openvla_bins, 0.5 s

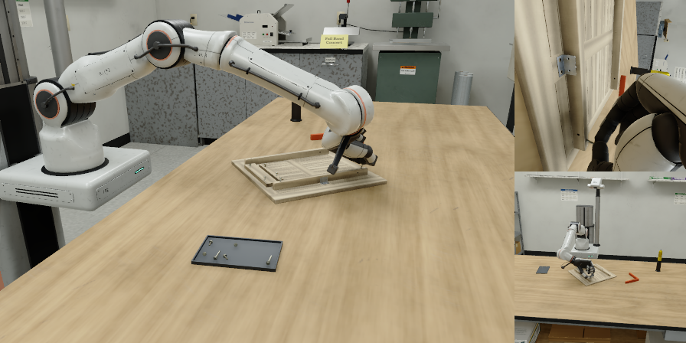R 278 -27 1119, 70 42 58, -53 -24 81, 0, tips 24 57 154, 27 74 156, 9 62 99, -14 58 89, -30 56 80. Base. Camera 1167, -1 -94 -34

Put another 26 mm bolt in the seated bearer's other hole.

128 129 129 129 129 126 0 128 128 128 128 128 128 128 128 128 128 128 128 128 128 128 128 128 128
